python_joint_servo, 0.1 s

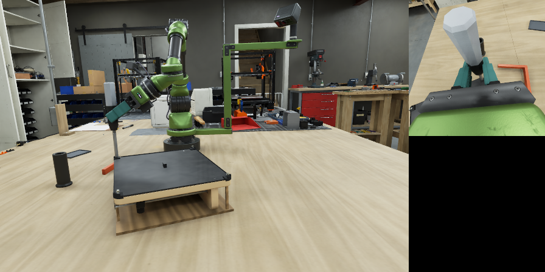R joints -16 17 -13 111 -83 79 -81, 395 -149 214, 8 -83 -55, -99 -10 0, 28. Camera 1141 149 301, -98 -4 -20, -3 100 -3
arm.servo_j([-0.277, 0.302, -0.222, 1.944, -1.440, 1.372, -1.410])
arm.gripper.move(0.028)

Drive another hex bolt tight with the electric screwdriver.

arm.servo_j([-0.274, 0.306, -0.221, 1.949, -1.439, 1.361, -1.396])
arm.gripper.move(0.000)
